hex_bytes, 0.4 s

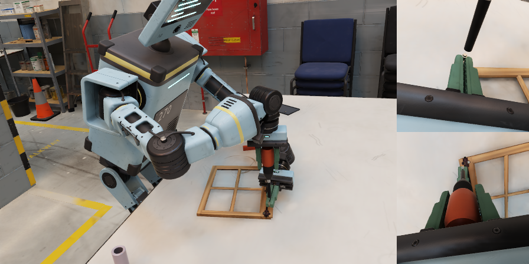R 146 562 931, 0 100 1, -98 0 21, 38. L 150 707 938, -38 35 -86, -91 0 41, 2. Base. Camera 755, -5 42 91, 99 11 0

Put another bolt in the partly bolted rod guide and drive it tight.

8317EF844800800800FFF800800800800800800F90800800800
